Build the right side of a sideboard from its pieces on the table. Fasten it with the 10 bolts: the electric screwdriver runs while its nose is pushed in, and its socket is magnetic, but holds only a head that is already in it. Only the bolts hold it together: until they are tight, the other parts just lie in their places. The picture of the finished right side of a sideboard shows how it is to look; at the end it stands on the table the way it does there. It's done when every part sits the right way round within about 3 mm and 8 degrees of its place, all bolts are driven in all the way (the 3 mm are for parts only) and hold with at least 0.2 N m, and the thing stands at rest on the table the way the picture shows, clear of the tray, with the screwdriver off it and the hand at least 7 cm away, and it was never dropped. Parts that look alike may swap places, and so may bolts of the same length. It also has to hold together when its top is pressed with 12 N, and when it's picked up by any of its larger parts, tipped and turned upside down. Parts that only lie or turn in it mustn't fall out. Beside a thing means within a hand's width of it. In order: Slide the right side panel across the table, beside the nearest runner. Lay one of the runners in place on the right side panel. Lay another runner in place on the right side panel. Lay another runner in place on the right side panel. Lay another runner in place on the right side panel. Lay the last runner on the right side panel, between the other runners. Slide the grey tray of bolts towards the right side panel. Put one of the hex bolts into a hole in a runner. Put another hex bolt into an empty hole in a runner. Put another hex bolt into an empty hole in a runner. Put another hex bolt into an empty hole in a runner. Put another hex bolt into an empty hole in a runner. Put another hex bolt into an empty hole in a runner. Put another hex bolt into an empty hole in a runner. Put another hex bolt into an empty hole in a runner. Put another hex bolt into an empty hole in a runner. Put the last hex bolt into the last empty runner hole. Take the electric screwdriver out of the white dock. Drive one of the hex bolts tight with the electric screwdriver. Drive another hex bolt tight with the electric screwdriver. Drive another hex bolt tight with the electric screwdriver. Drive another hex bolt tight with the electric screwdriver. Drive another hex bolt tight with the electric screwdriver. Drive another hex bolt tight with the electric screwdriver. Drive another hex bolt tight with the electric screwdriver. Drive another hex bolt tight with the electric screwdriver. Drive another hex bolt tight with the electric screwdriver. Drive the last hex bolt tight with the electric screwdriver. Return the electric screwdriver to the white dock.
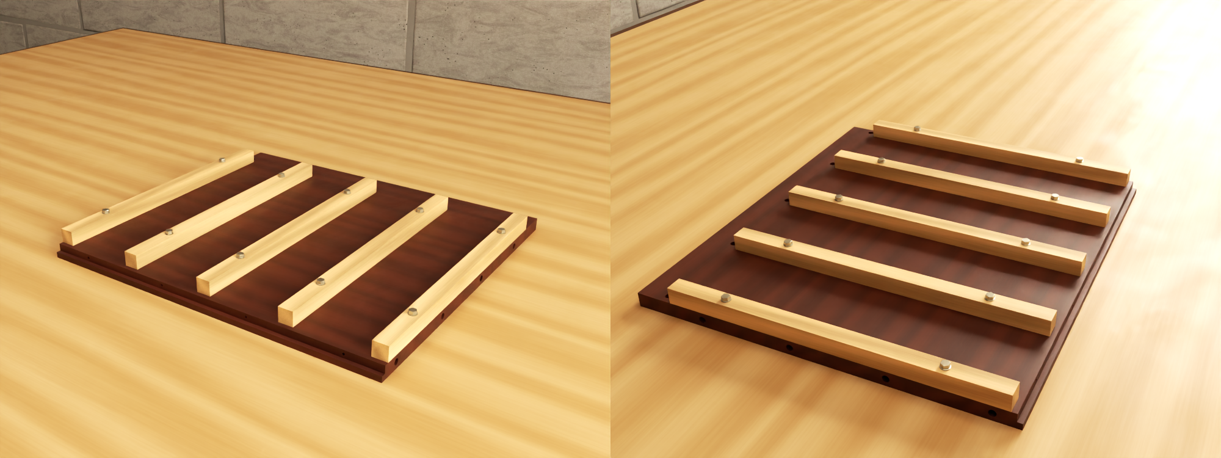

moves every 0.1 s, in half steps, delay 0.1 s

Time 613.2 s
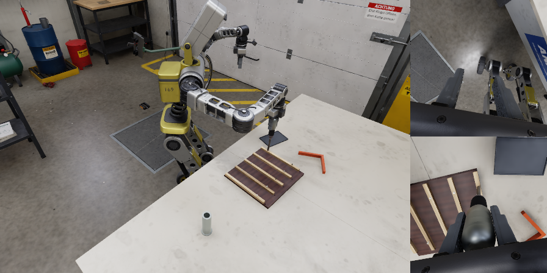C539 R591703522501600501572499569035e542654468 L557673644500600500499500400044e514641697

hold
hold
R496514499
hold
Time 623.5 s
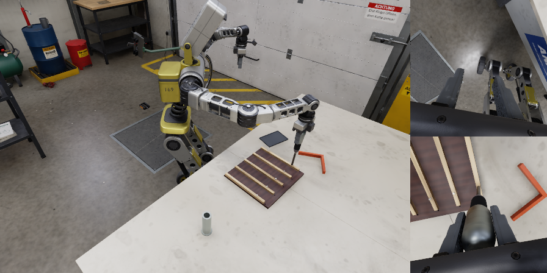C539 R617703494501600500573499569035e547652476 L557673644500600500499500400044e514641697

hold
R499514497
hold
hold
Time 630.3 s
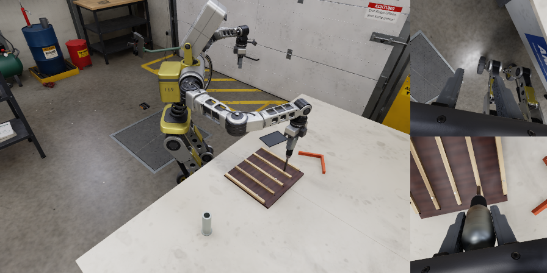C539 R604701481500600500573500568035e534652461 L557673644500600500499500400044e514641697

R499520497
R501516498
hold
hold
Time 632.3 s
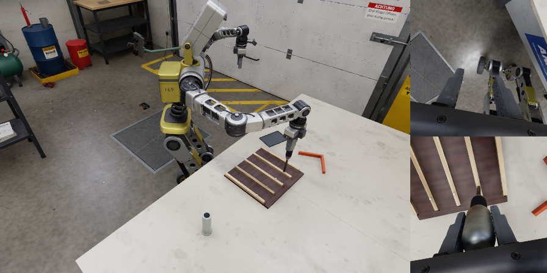C539 R604702481501600500573499568035e534653461 L557673644500600500499500400044e514641697

hold
R498512499
hold
hold
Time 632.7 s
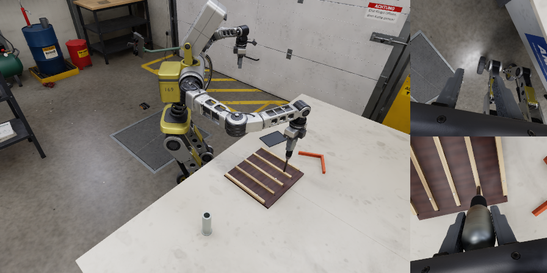C539 R604702481501600500573499568035e534653461 L557673644500600500499500400044e514641697

hold
R497512498
hold
R499512497
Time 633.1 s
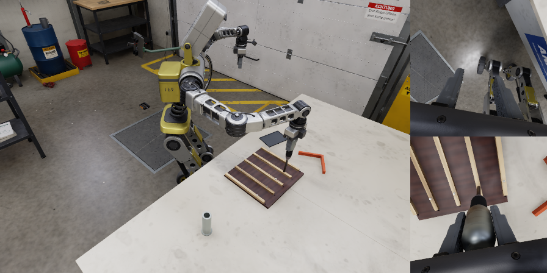C539 R604702481501600500573499568035e534653461 L557673644500600500499500400044e514641697

R499512497
hold
R497512498
hold
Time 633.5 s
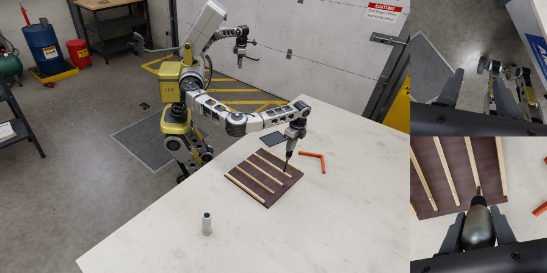C539 R604703481500600500573499568035e534653461 L557673644500600500499500400044e514641697

R498514496
R499514497
hold
hold
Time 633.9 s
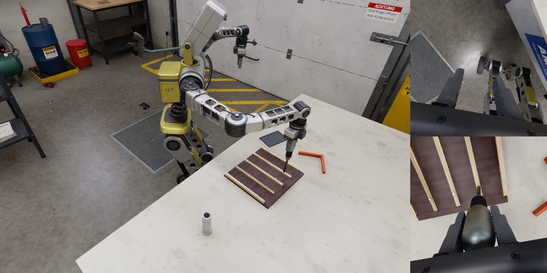C539 R604703481501600501573499568035e534653461 L557673644500600500499500400044e514641697

R498514499
hold
hold
hold
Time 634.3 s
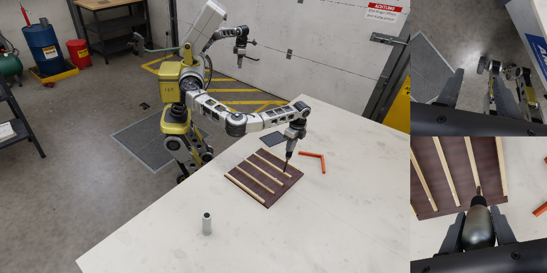C539 R604703481500600500573499568035e534653461 L557673644500600500499500400044e514641697

hold
hold
hold
R497514498
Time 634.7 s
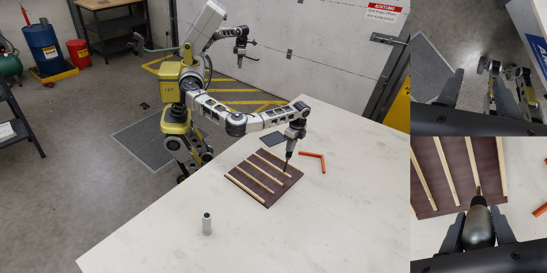C539 R604703481500600500572500569035e534653461 L557673644500600500499500400044e514641697

hold
hold
hold
hold
hold
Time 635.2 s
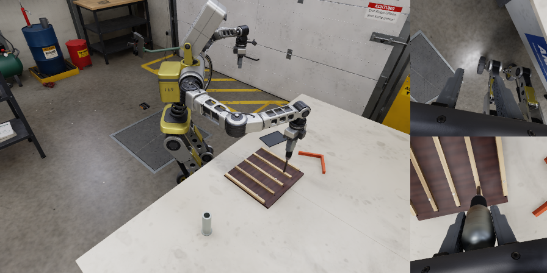C539 R604703481501600500573499568035e534653461 L557673644500600500499500400044e514641697

hold
hold
hold
hold
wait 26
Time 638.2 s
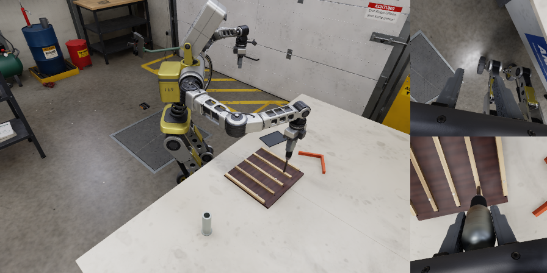C539 R604703481501600500573499568035e534653461 L557673644500600500499500400044e514641697

hold
hold
hold
hold
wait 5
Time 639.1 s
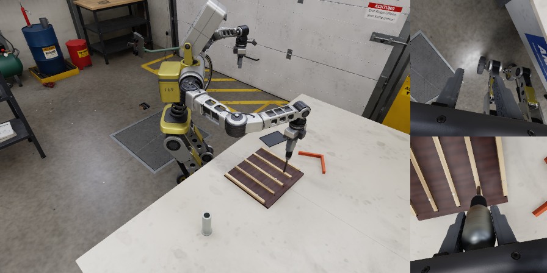C539 R604703481501600500573499568035e534653461 L557673644500600500499500400044e514641697

hold
R499508497
R501500498
R503496499499496502500
R503496499499490502500
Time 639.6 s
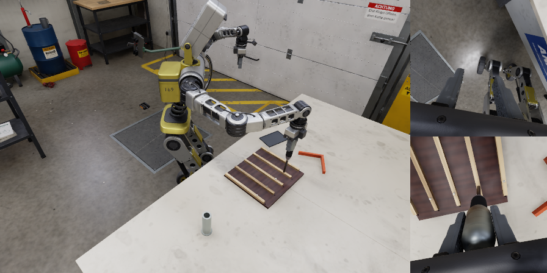C539 R604702481500600500573500569035e535653461 L557673644500600500499500400044e514641697

R501492498
R498482499500496500500
R497470498
R495464497
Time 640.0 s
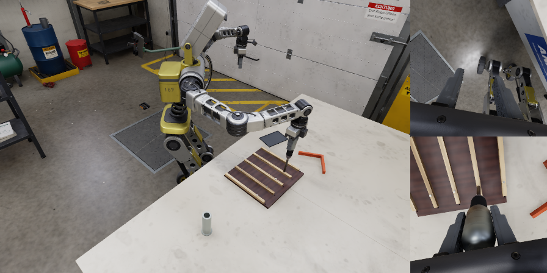C539 R604700480499600500569500572035e535652462 L558673644500600501499501400044e514641697

R483472479498502499500
R462488456500504500500
R452498442500506500500
R453502445500506500500
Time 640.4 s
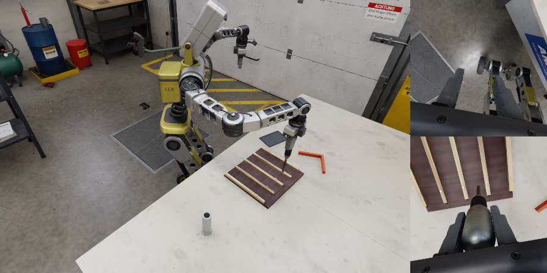C539 R599696474500600500571500571035e531650458 L557673644500600500499500400044e514641697

R466506461500504500500
R479512477
R491510489499502502500
hold
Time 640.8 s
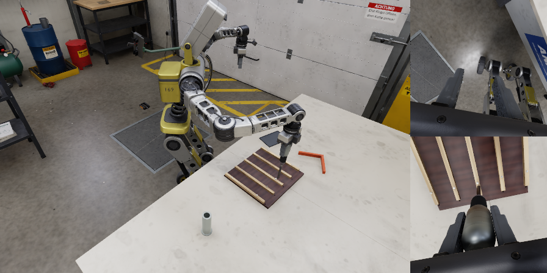C539 R592698466500600500572500569035e522651452 L557673644500600500499500400044e514641697

R500498500500500500500
hold
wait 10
R498500503
R494500508
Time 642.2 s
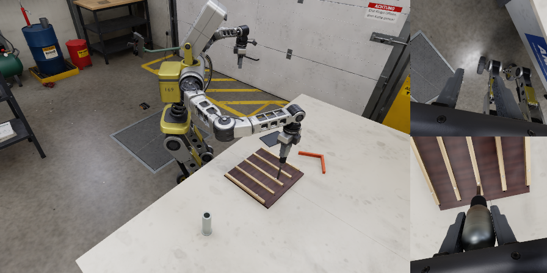C539 R592698466500600500573500569035e522651452 L557673644500600501499501400044e514641697

R493500510
R494502508
R496502507
R498502503
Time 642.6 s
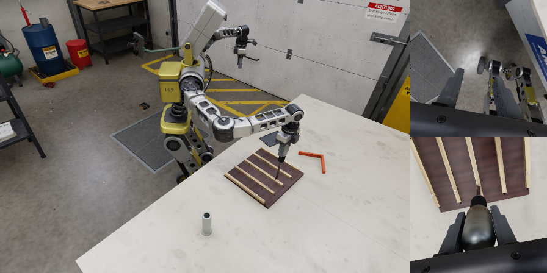C539 R591699468500600500573500569035e521652452 L557673644500600501499501400044e514641697

hold
hold
hold
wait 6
R500500500e498492499
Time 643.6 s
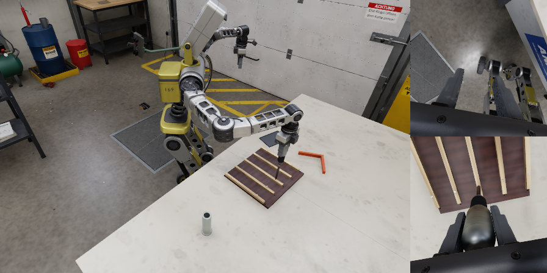C539 R591699468500600500573500569035e521652452 L557673644500600501499501400044e514641697

R500504500
R497516498
R492534497
R494528498
